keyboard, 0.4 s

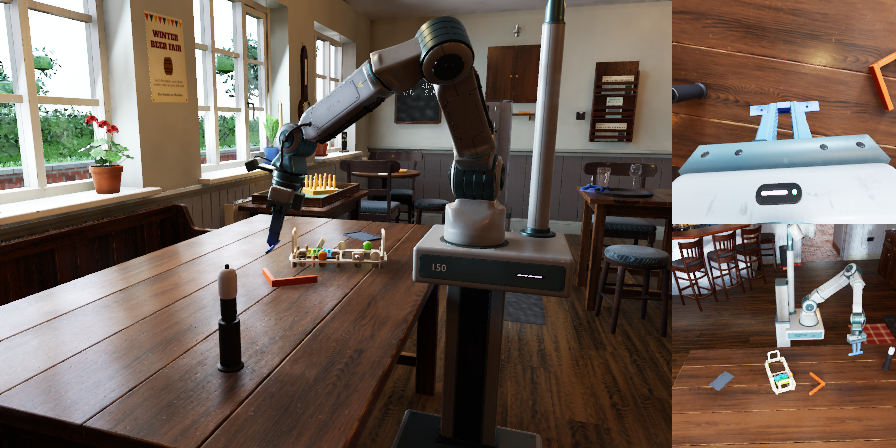R -140 251 1118, -25 97 2, 9 0 100, 17. Base. Camera 444, 0 19 98, 100 0 0

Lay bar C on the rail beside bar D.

> a3 f15 w9 q2 x4
